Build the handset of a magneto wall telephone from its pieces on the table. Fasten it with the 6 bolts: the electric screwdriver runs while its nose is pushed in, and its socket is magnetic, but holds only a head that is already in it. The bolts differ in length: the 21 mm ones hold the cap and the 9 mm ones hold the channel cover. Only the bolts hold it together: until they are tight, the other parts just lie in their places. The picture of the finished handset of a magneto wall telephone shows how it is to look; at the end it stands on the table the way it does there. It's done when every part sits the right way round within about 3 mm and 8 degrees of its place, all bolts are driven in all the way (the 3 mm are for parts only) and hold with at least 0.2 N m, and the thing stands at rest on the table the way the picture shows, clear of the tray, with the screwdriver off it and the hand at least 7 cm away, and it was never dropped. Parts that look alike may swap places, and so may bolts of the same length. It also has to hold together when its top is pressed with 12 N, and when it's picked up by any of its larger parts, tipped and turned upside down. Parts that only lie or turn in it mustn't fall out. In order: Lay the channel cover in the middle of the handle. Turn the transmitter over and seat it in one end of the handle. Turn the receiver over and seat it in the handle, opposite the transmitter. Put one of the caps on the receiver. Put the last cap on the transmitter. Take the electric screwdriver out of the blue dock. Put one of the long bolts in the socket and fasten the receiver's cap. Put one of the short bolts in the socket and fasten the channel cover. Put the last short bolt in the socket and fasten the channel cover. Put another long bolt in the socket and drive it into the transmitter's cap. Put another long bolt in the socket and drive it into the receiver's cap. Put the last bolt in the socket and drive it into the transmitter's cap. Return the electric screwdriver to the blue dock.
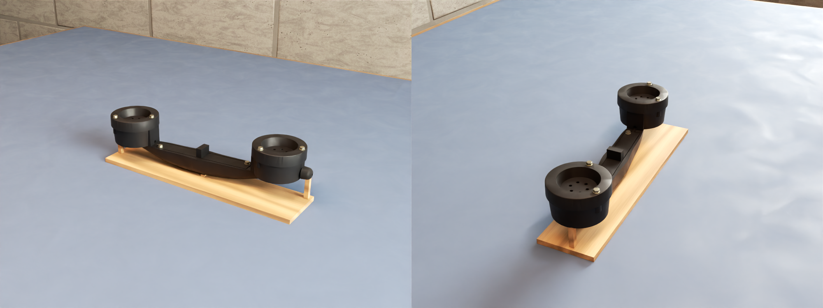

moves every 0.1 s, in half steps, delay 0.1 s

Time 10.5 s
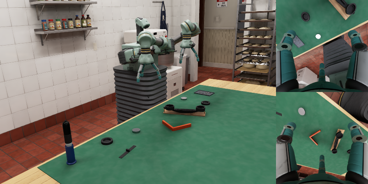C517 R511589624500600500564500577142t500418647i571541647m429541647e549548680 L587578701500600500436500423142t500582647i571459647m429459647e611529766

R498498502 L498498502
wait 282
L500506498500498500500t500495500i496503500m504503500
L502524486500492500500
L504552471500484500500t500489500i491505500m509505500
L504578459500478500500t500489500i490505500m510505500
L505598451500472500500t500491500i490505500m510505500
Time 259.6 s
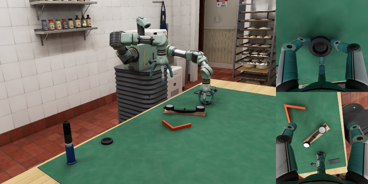C517 R537596649500600500499500600142t500420647i570540647m431540647e467531646 L623660696500600500461500408060t500534646i536479646m468481646e621585765

L507416505500506500500
L516396512500514500500m522512492
L546402524500536500500
L576420538500558500500
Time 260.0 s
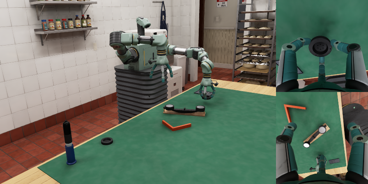C517 R537596649500600500499500600142t500420647i570540647m431540647e467531646 L625647696500600500456500410060t500534646i536479646m468481646e623578766

L602444550500576500500
L611458557500584502500
L609468555500582500500
L600476550500574500500
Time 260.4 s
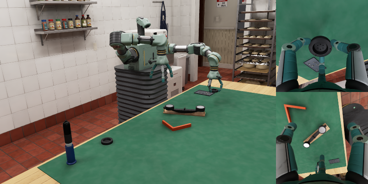C517 R537596649500600500499500600142t500420647i570540647m431540647e467531646 L641638704499600500423499436060t500534646i536479646m468481646e626569772

L583480541500562500500
L561486532500548500500
L535490521500530500500
hold
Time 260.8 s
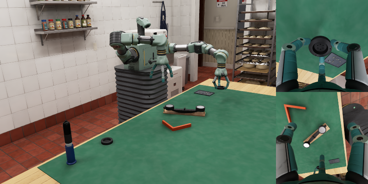C517 R537596649500600500499500600142t500420647i570540647m431540647e467531646 L655635710499600500406499466060t500534646i536479646m468481646e627566775

L505496505500504498500
Lm522511492
L498498502
hold
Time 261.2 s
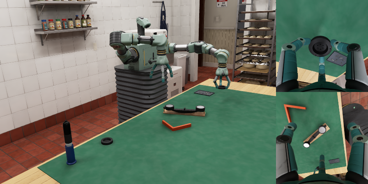C517 R537596649500600500499500600142t500420647i570540647m431540647e467531646 L656635710500600500405499469060t500534646i536479646m468481646e628566775

hold
Li477511493
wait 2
B500497500
B500489500
B500478500
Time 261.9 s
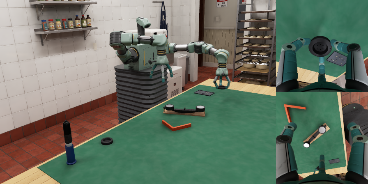C517 R537596649500600500499500600142t500420647i570540647m431540647e466531646 L656635710500600499405500469060t500534646i536479646m468481646e627566775

B500468500
B500458500
B500450500
B500442500
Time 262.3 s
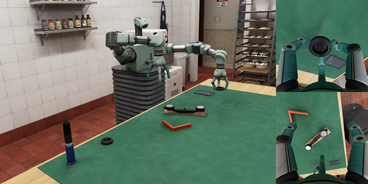C517 R530596640500600500499500600142t500420647i570540647m431540647e459531637 L649635702499600499405499469060t500534646i536479646m468481646e620566766

B500437500
B500434501
B500432501
B500431500
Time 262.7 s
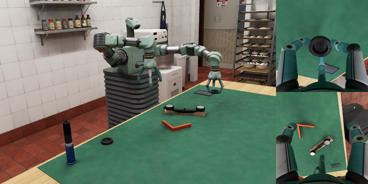C517 R514596621500600500499500600142t500420647i570540647m431540647e443531618 L633635683500600499405500469060t500534646i536479646m468481646e604566747

B500432500
B500436500
B500441500
B500448500
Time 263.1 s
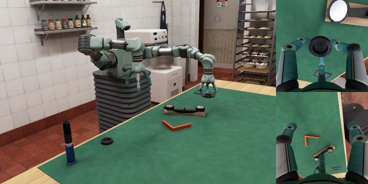C517 R496596600500600501499499600142t500420647i570540647m431540647e426531598 L616635662500600500405500469060t500534646i536479646m468481646e587566727

B500456500
B500465500
B500475500
B500485500
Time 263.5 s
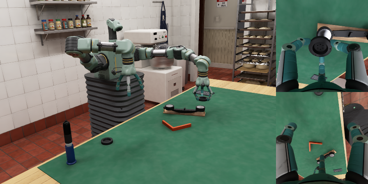C517 R485596585500600501499499600142t500420647i570540647m431540647e415531583 L604635647500600500405500469060t500534646i536479646m468481646e575566713

hold
hold
hold
hold
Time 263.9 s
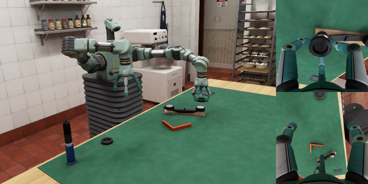C517 R482596583500600500499500600142t500420647i570540647m431540647e412531580 L602635645500600500405500469060t500534646i536479646m468481646e573566710

Lm523511492
hold
hold
hold
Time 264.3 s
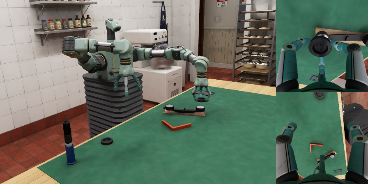C517 R482596583500600501499499600142t500420647i570540647m431540647e412531580 L602635645500600500405500469060t500534646i536479646m468480646e573566709

hold
hold
hold
hold
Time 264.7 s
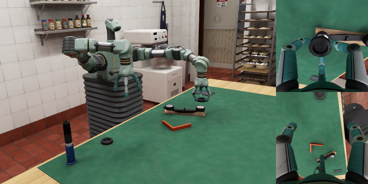C517 R482596583500600500499500600142t500420647i570540647m431540647e412531580 L602635645500600500405500469060t500534646i536479646m468480646e573566709

hold
hold
hold
hold
Li477511493
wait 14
Lt501485495
hold
hold
hold
L497504505
L495518505
L493534507
L491544507m523510492
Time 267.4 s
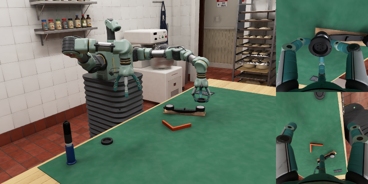C517 R482596583500600500499500600142t500420647i570540647m431540647e412531580 L601637645500600500405500469060t500534646i536479646m468480646e573567710

L491544507
L493536505t501485496
L495526505t501485496
Lt501485496
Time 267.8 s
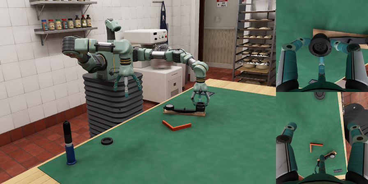C517 R482596583500600500499500600142t500420647i570540647m431540647e412531580 L600644646500600500405500469060t500534646i536479646m468480646e573571710

Lt501485495i477510493
Lt501485495
L498498502t501485495
Lt501486495
Lt501486495
hold
Lt501486496
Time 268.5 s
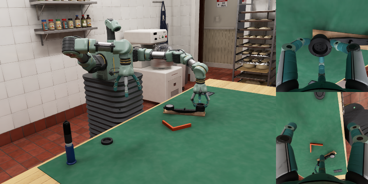C517 R482596583500600500499500600142t500420647i570540647m431540647e412531580 L600646645500600500405500469060t500533646i536478646m468480646e573572710

Lt501486496
Lt501486496
Lt501486496m522511492
Lt501486496
Lt501486496
Lt501486496
Lt501486496i476511493
Lt501486496
Lt501486496
Lt501486496
Lt501486496
Lt501486496
Lt501486496
Lt501486496
Lt501486496
Lt501486496
Lt501486496
Lt501486496
Lt501486496
Lt501486496
Lt501486496
Lt501486496
Lt501486496
Lt501486496
Lt501486496
Lt501486496
Lt501486496
Lt501486496
Lt501486496
Lt501486496
Lt501486496
Lt501486496
Lt501486496
Lt501486496
L500498502t501486496
Lt501486496
Lt501486496
Lt501486496
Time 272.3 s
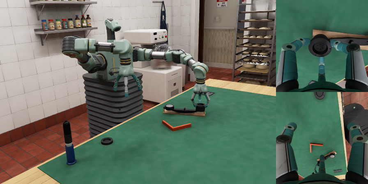C517 R482596583500600500499500600142t500420647i570540647m431540647e412531580 L600646645500600500405500469060t500534646i536478646m468480646e573572710

Lt501486496
Lt501486496
Lt501486496
Lt501486496m522510492
Lt501486496
Lt501486496
Lt501486496
Lt501486496
L498500502t501486496
Lt501486496
L498502502t501486496
L498502502t501486496
Lt501486496
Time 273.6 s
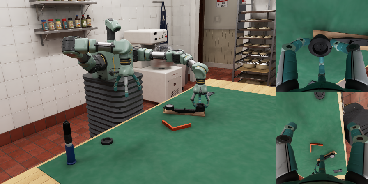C517 R482596583500600500499500600142t500420647i570540647m431540647e412531580 L600646645500600500405500469060t500533646i536478646m468480646e573573710

Lt501486496
Lt501486496
Lt501486496
Lt501486496
Lt501486496
Lt501486496i477511493
Lt501486496
Lt501487496
Lt501487496
Lt501487496
Lt501486496
Lt501486496
Lt501487496
Lt501487496
Lt501487496
Lt501487496
Lt501487496
Lt501487496
Lt501487496
Lt501487496
Lt501487496
Lt501487496
Lt501487496
Lt501487496
Lt501487496
Lt501487496
Lt501487496
Lt501488496i479509494m520509493
Lt500494499i490504498m509504498
Lt500501500i501500500m500500501
Lt500502500i502499500m499499500
Lt500503500i502499500m498499500
Lt500504500i503498500m497498499
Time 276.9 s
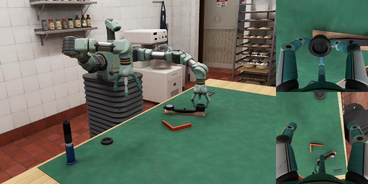C517 R482596583500600500499500600142t500420647i570540647m431540647e412531580 L600646645500600500405500469063t500535647i538477646m466479647e573573710

Lt500512500i508496500m492496500
Li506497500m493497500
L499498504i503499500m495499500
Lt500503500i498502500
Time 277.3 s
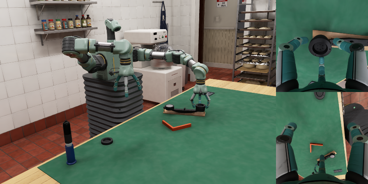C517 R482596583500600500499500600142t500420647i570540647m431540647e412531580 L600647645500600500405500469079t500545647i544474647m460476647e573573710

hold
L499484504t500501500
L499462504
L499440504
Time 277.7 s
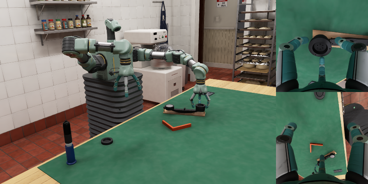C517 R482596583500600500499500600142t500420647i570540647m431540647e412531580 L600646645500600500405500469080t500548647i542476647m459476647e573573710

L501430504
L500442502
L500464502
hold
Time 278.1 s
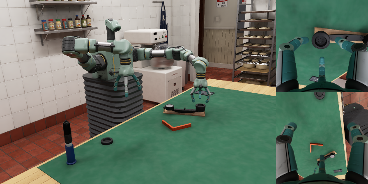C517 R482596583500600500499500600142t500420647i570540647m431540647e412531580 L601636646500600499405500469080t500548647i542476647m459476647e573567711

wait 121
Rt500499500m499500500
Ri501500500
Rt500499500
Rt500499500m499500500
Ri501500500
hold
hold
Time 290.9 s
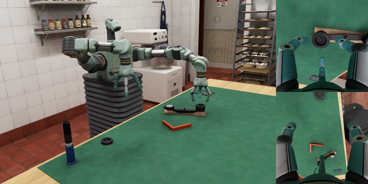C517 R482596583500600500499500600142t500418647i571541647m429541647e412531580 L601635645500600500405500469080t500548647i542476647m459476647e573566711

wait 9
R498500502t500503500i497499500m502499500
R489514495500502500500t500506502i492496503m508496503
R478534487500506500500t500515504i481489506m519489506
R460556475500508500500t500525504i468482505m533482505e469550482
R446574465500512500500t500528503i463479502m537479502e454574476
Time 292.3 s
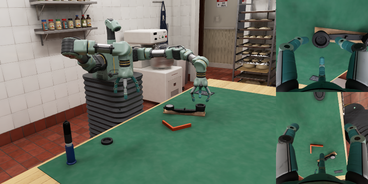C517 R481600582500600500501500600123t500428650i560534651m440534651e411533580 L601635645500600500405500469080t500548647i542476647m459476647e573566711

R435588459500512500500t500523500i468482497m532482497
R431596453500514500500t500517497i478487494m521487494
R428598452498514500500t500492495i517509495m483509495e440586488
R429598454498514500500t500496496i517510497m483510497
